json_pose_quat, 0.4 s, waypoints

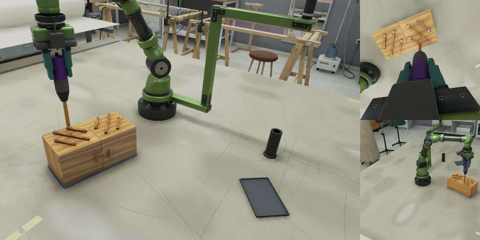R 434 -26 1060, 2 2 -100, 91 -42 0, 37. Camera 879 607 1348, -75 -42 -51, -52 85 6
{"arm": {"position": [0.434, -0.026, 1.060], "rotation": [0.006, -0.843, -0.537, -0.013], "gripper": 0.037}}

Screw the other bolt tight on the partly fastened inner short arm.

{"arm": {"position": [0.435, -0.025, 1.066], "rotation": [0.005, -0.844, -0.537, -0.010], "gripper": 0.027}}
